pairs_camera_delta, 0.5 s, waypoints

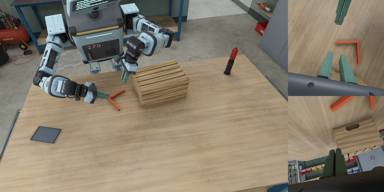R -213 3 1051, 79 21 58, -26 -74 62, 2. L -111 -91 1026, -33 75 57, -38 -66 65, 16. Base. Camera 931, -4 -68 -73

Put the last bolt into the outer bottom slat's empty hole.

R: position x=+53 y=-34 z=-5 rotation rx=-1.3 ry=+2.1 rz=-12.2 grip=-2 | L: position x=-23 y=+21 z=-5 rotation rx=-1.4 ry=-2.8 rz=+2.3
